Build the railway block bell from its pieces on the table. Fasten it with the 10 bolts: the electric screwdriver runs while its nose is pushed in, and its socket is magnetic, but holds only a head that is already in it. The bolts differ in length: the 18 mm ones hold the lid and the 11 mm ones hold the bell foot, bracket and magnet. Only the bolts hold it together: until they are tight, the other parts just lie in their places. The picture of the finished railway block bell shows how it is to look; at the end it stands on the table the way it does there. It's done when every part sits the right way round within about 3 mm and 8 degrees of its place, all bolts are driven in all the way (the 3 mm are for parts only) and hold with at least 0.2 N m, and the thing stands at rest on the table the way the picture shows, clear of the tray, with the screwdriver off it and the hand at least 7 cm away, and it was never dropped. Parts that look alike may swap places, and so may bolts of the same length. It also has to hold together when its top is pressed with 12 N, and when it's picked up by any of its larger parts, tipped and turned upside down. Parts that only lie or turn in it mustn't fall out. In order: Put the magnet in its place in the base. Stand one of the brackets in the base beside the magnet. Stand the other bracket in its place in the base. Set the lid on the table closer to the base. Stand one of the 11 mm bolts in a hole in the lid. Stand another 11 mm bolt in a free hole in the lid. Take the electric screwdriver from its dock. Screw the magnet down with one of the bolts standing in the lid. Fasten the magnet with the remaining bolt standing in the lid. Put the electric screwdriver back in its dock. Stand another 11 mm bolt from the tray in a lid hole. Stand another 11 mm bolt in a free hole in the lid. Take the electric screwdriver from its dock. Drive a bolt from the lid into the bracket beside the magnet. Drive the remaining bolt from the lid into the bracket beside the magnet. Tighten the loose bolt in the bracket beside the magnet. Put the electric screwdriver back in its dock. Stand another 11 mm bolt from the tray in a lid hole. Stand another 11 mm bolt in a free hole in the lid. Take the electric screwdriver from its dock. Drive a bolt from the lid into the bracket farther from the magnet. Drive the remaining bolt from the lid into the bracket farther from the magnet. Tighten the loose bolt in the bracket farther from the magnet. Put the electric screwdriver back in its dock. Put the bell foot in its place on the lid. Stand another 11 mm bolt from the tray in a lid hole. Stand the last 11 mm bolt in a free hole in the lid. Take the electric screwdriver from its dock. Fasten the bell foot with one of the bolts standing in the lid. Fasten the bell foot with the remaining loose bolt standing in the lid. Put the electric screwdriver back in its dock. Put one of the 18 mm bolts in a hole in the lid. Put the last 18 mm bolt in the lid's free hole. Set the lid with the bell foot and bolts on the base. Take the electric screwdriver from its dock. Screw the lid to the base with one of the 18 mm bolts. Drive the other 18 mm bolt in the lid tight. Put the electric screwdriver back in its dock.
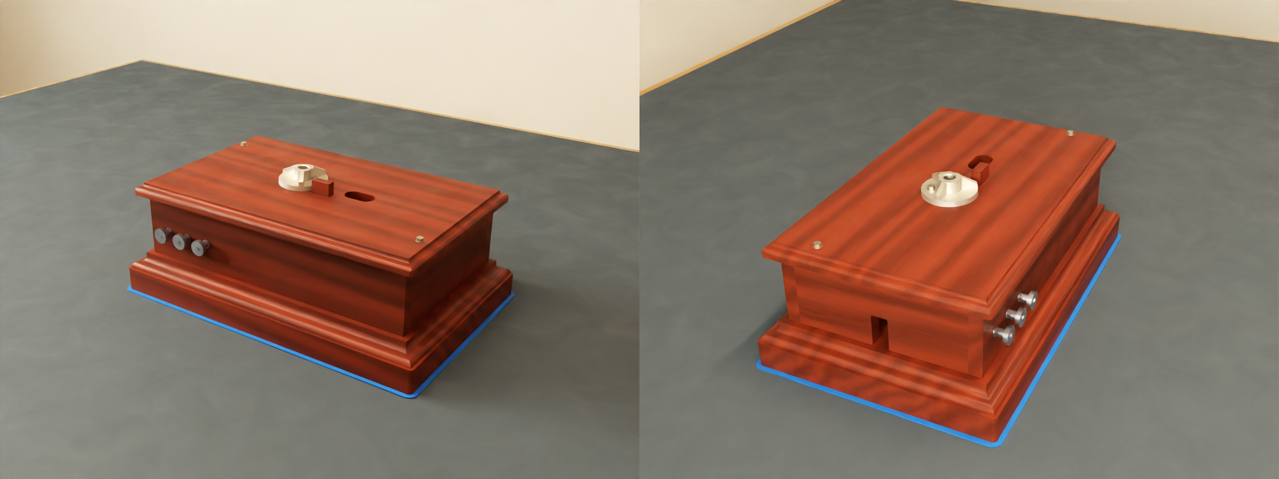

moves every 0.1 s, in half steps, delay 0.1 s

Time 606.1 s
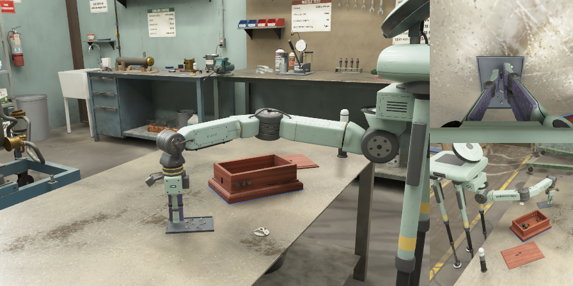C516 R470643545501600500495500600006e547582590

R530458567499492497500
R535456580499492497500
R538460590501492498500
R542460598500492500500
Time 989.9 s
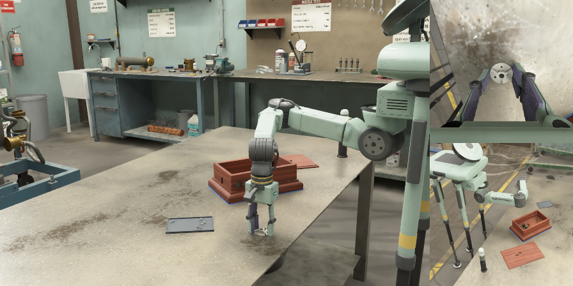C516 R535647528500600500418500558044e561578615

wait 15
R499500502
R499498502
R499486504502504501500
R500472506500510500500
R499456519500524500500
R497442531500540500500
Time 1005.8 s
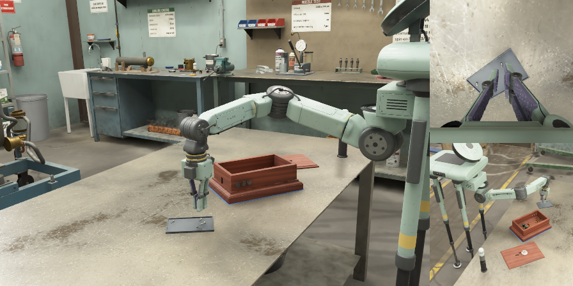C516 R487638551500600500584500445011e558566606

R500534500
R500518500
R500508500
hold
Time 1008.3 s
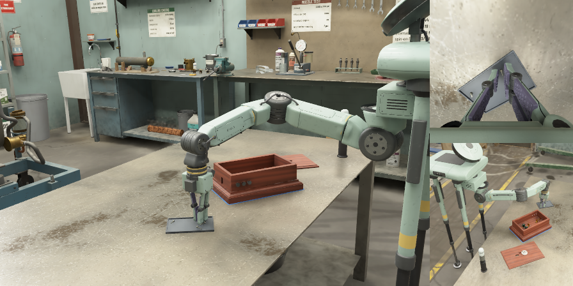C516 R487647551501600500583500445011e556571606

R500500500500500500494
R500500500500500500495
hold
hold
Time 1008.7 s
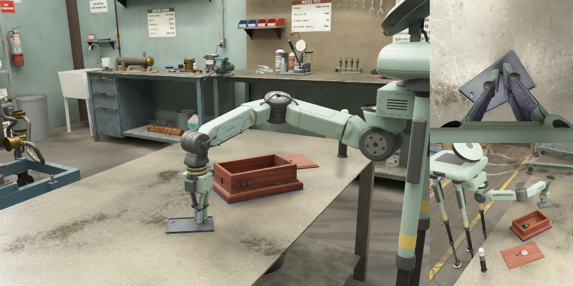C516 R487647551501600500583500444006e557571606

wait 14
R500494500
R500486500
R502470501
R502456501500496500500
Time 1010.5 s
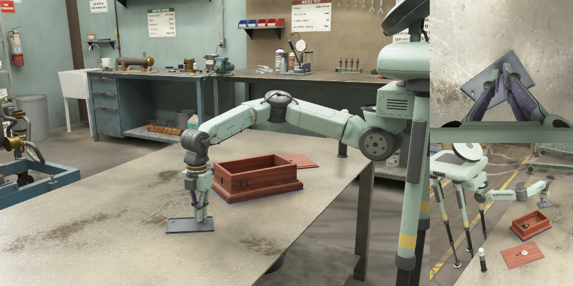C516 R487644551501600500583500445006e557570606

R500446504500484500500
R502446511500468500500
R505456521500448500500
R507470531500430500500
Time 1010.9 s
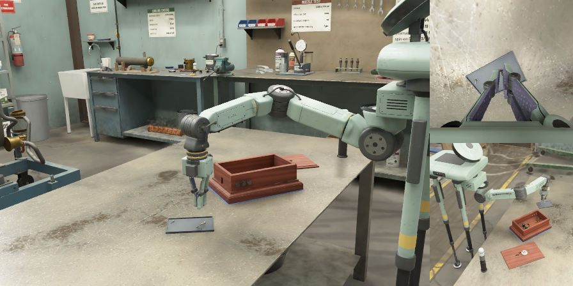C516 R488633552500600500592500460006e559566607

R512480541501416498500
R514484548499406497500
R515486555498406499500
R516484560500406500500
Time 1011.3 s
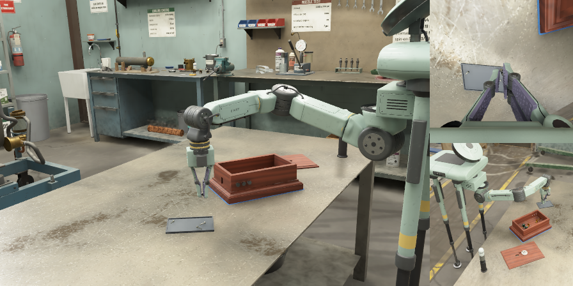C516 R490629562501600500598499522006e563566613

R518484565500402500500
R517486562500404500500
R517486567500404500500
R519484567500404500500e535516537
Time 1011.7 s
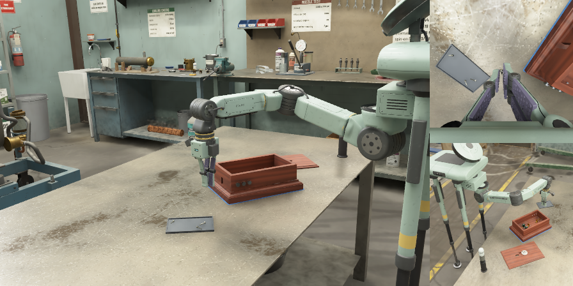C516 R494625575500600500559500581006e570567621

R520484566500404500500
R520486566500404500500
R520486570500402500500
R521486568500402500500
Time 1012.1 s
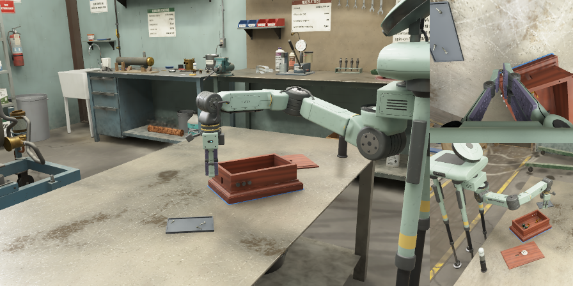C516 R498622590500600500491500600006e578570629

R518488565500404500500
R515488561500404500500
R516490560502406501500
R514492557502406501500
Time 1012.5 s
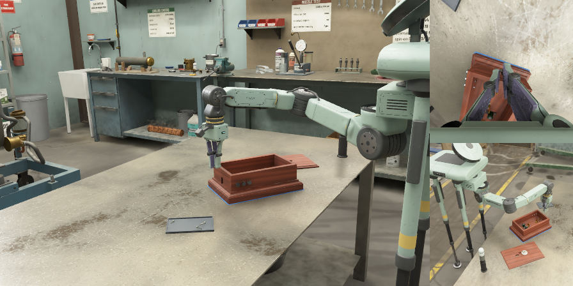C516 R502619604500600499427500569006e585572635

R513494550500406500500
R509498542500410500500
R507504531502424501500
R507510522502442501500
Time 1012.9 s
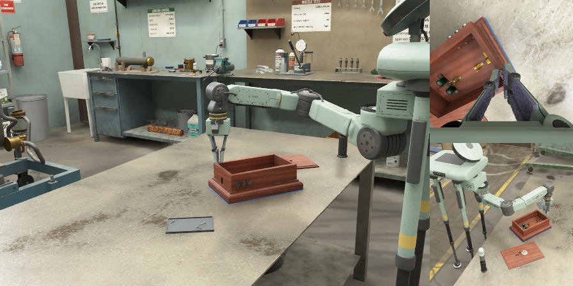C516 R504618614499600499400499508006e590575638

R505516515500462500500
R502516507501480498500
R501512503
R500506500500498500500
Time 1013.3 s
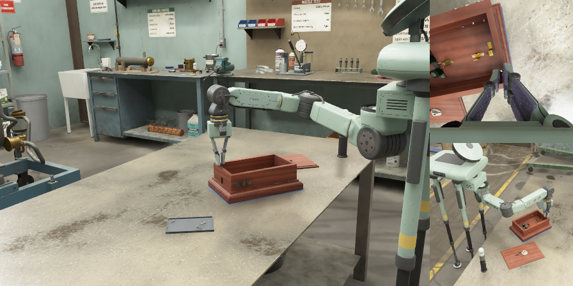C516 R505621617500600500401500483006e591577639

R500504500
hold
hold
hold
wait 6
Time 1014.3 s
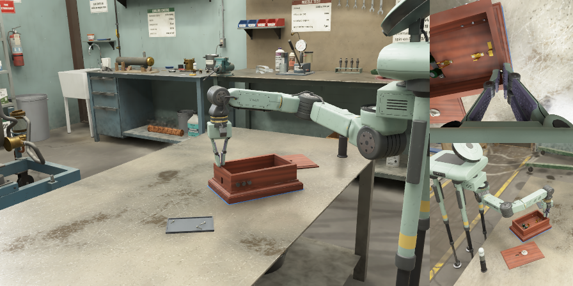C516 R505622617500600499401500483006e591578639

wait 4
R500502500
R500504500499498502500
R500504500497498501500
R500502500498500499508
hold
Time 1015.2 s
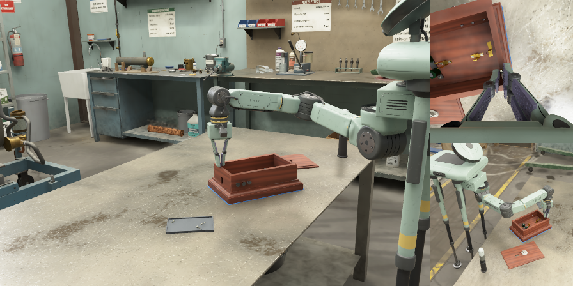C516 R505622617499600498402499482006e592578640

R500502500500500500500
hold
R500500500
R500496500
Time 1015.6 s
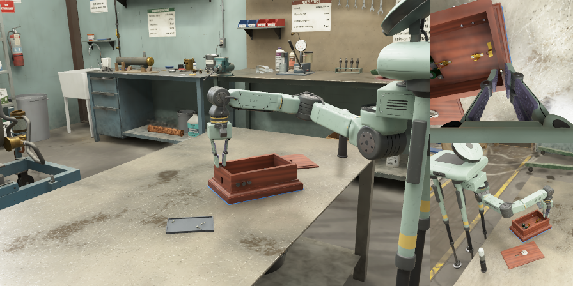C516 R505623617499600498402499482014e592578640

R500492500
R500484500501506503500
R500480500505514504500
R500480500510528506500
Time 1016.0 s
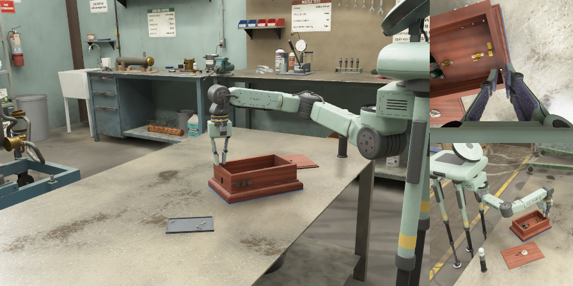C516 R505620617498600499401498486014e592577640

R501484498513544509500
R501492496516560515500e512484502
R501500496521570519500
R500502496521572523500
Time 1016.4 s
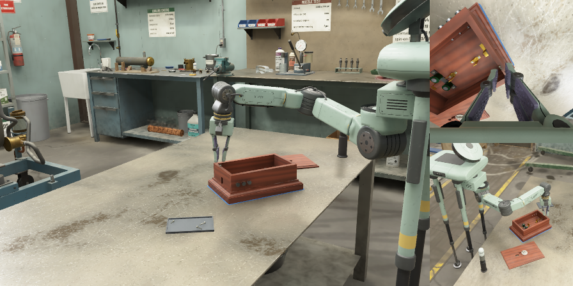C516 R505618616492599512403489521014e594573640

R501502496520574527500
R501502498516574532500
R501502498514572535500e499492497
R501502496515570540500
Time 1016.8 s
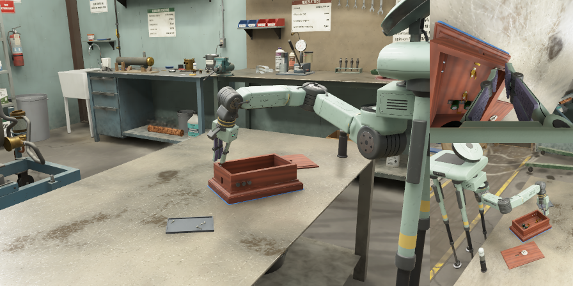C516 R505618616483593533433465565014e595568639

R501502496512568541500
R501502496511566545500
R501502496510562547500
R500502496508560550500e482512495
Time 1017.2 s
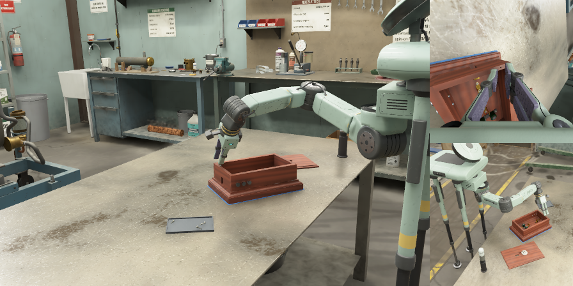C516 R506619615476582552487445582014e593567638

R500502496507558554500e483494489
R502504494507556560500e482486486
R501500496506554562500
R501502496503552565500e476492484
